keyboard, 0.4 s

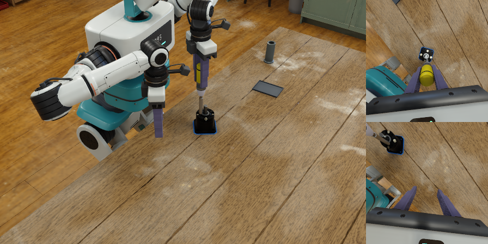R -80 805 946, 0 100 0, 4 0 -100, 70. L 58 762 1133, 2 100 0, 44 -1 -90, 34. Base. Camera 982, 0 64 77, 100 0 0

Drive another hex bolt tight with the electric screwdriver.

L> d17 f4 s17 x34
